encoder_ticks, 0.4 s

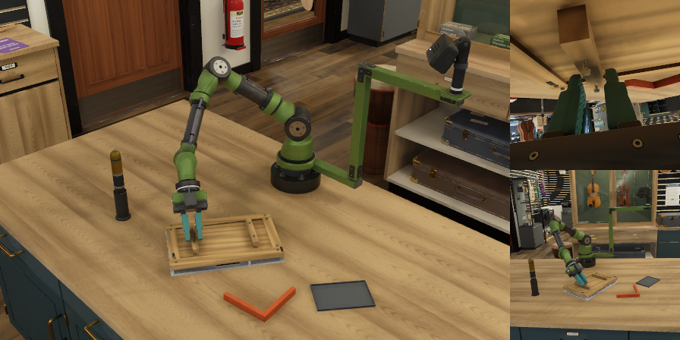R joints 49 53 55 106 -1 23 -82, 498 67 61, 39 59 -71, -84 55 0, 24. Camera 1329 1145 1051, -61 -61 -50, -71 70 0
2607,2648,2670,3253,2037,2309,1118,24

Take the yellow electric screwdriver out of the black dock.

2578,2562,2643,3210,2001,2431,1133,36
